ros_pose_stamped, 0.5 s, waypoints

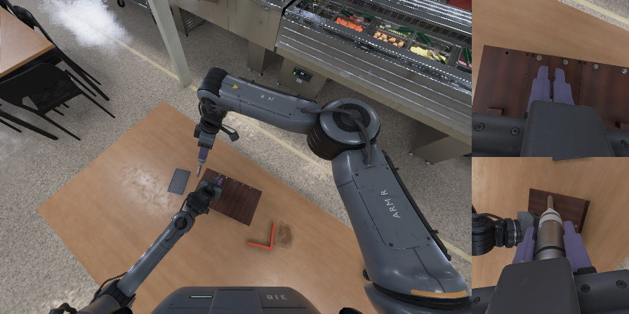R 463 126 383, -32 32 -89, 94 -5 -35, 34. L 398 82 185, 59 -27 -76, -42 -91 0, 8. Base. Head 0 68. Camera 217 0 942, 38 0 -93, 0 -100 0
right_pose: {position: {x: 0.4627, y: 0.1258, z: 0.3835}, orientation: {x: -0.723, y: -0.651, z: 0.013, w: 0.231}}
right_gripper: {position: 0.0336}
left_pose: {position: {x: 0.3982, y: 0.0818, z: 0.1852}, orientation: {x: 0.917, y: -0.202, z: 0.336, w: 0.072}}
left_gripper: {position: 0.0076}
base: {forward: 0.0000, left: 0.0000, turn_left: 0.000}
head: {pan: 0.001, tilt: 1.186}

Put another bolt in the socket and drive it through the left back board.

right_pose: {position: {x: 0.4567, y: 0.1298, z: 0.3715}, orientation: {x: -0.780, y: -0.621, z: 0.010, w: 0.070}}
right_gripper: {position: 0.0000}
left_pose: {position: {x: 0.3995, y: 0.0831, z: 0.1846}, orientation: {x: 0.919, y: -0.199, z: 0.333, w: 0.071}}
left_gripper: {position: 0.0088}
base: {forward: 0.0002, left: -0.0001, turn_left: 0.000}
